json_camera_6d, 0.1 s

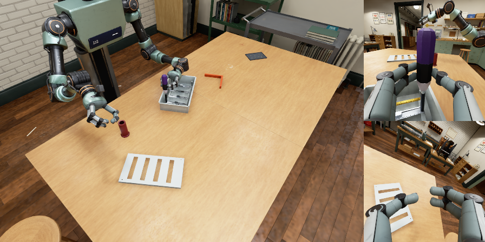R -269 11 785, 61 75 -23, -53 17 -83, 20, tips 0 -19 129, 12 18 131, -12 18 131. L -95 -208 1228, -44 68 -58, -90 -32 31, 24, tips 0 21 145, 12 -21 146, -12 -20 146. Base. Camera 877, -1 -69 -72
{"right": {"position": [-0.269, 0.011, 0.785], "rotation": [0.589, -0.633, -0.503, -0.526, 0.172, -0.833], "gripper": 0.020, "thumb": [0.000, -0.019, 0.129], "index": [0.012, 0.018, 0.131], "middle": [-0.012, 0.018, 0.131]}, "left": {"position": [-0.095, -0.208, 1.228], "rotation": [-0.030, -0.661, -0.749, -0.896, -0.315, 0.314], "gripper": 0.024, "thumb": [0.000, 0.021, 0.145], "index": [0.012, -0.021, 0.146], "middle": [-0.012, -0.020, 0.146]}, "base": [0.000, 0.000, 0.000]}

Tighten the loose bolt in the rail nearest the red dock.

{"right": {"position": [-0.269, 0.011, 0.785], "rotation": [0.589, -0.634, -0.501, -0.526, 0.171, -0.833], "gripper": 0.019, "thumb": [0.000, -0.018, 0.129], "index": [0.012, 0.017, 0.131], "middle": [-0.012, 0.017, 0.131]}, "left": {"position": [-0.095, -0.211, 1.225], "rotation": [-0.029, -0.668, -0.744, -0.892, -0.319, 0.321], "gripper": 0.009, "thumb": [0.000, -0.003, 0.134], "index": [0.012, -0.003, 0.140], "middle": [-0.012, -0.002, 0.139]}, "base": [0.000, 0.000, 0.000]}
